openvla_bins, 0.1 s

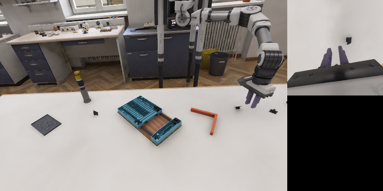R 509 39 726, 8 81 58, -29 -54 79, 22. Base. Camera 573, -8 -81 -58

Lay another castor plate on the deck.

145 127 130 127 117 120 50 128 128 128
